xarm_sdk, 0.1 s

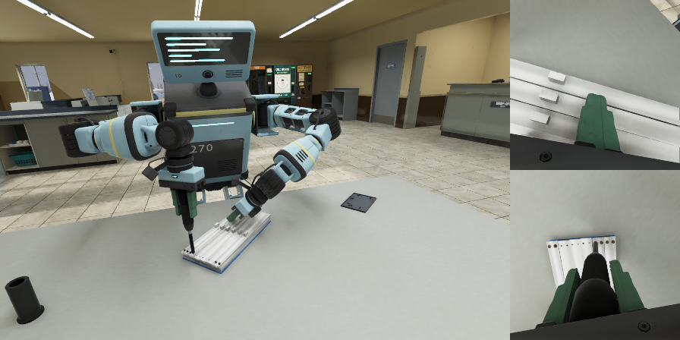R 550 -124 163, 3 0 -100, -59 -81 -1, 34. L 407 12 41, -45 -56 -70, -77 64 -2, 0. Base. Camera 1173 -84 474, -92 23 -32, 25 97 -4
right.set_servo_cartesian([549.8, -123.6, 162.7, -179.3, -1.3, -35.9])
right.set_gripper_position(263)
left.set_servo_cartesian([406.9, 11.8, 41.2, -178.6, -45.9, -130.6])
left.set_gripper_position(0)
base.move(0.0, 0.0, 0.0)

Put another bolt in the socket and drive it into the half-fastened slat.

right.set_servo_cartesian([550.6, -124.3, 158.7, -179.4, -1.2, -35.9])
right.set_gripper_position(2)
left.set_servo_cartesian([406.8, 12.1, 38.6, -178.7, -45.7, -130.5])
